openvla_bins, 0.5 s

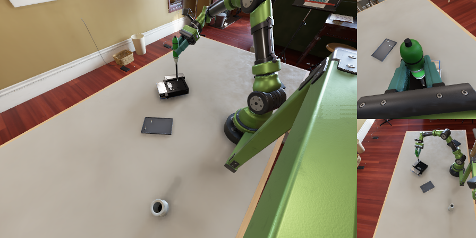R -11 -357 656, -69 70 16, -54 -65 54, 31. Camera 537, 0 -59 -81

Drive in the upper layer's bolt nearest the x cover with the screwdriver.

126 127 140 116 135 122 0
